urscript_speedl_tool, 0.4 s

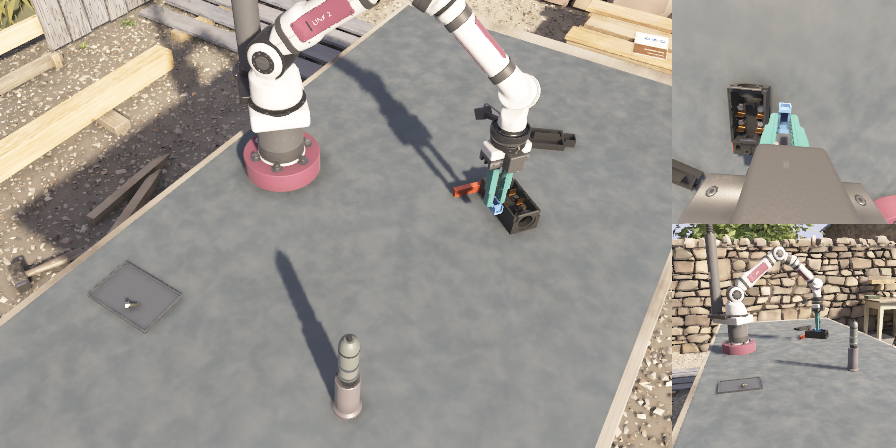R 312 802 820, 3 100 -3, -95 1 -32, 16. Camera 880, 0 73 68, 100 0 0

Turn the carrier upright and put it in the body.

speedl(in_tool([-0.067, -0.121, 0.002, -0.05, -0.05, 0.00]), a=5)
rq_move(255)
